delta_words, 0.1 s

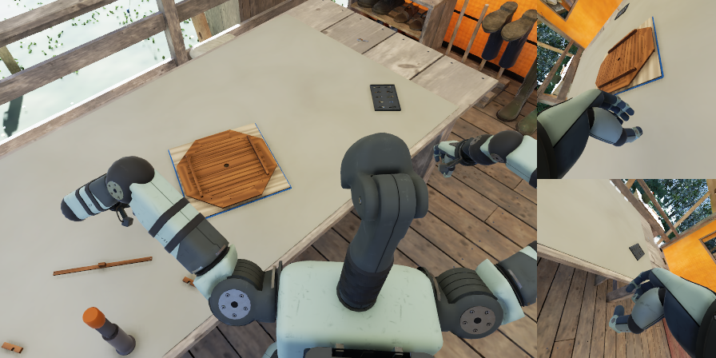R 445 842 687, 0 100 0, -11 0 99, 17, tips 14 19 91, 14 60 91, 6 37 62, -8 34 55. L -381 931 614, 3 100 -5, -52 -3 -85, 22, tips 12 -22 104, 18 -56 105, 3 -57 106, -10 -57 102. Base. Camera 994, -3 79 62, 100 4 0

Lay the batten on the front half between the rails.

R right 0 open 1t500500500i500500500m500500499r500500500 L left 26 near 30 ccw 9 tipleft 1t500500500i500500500m500500500r500500500 B500500500
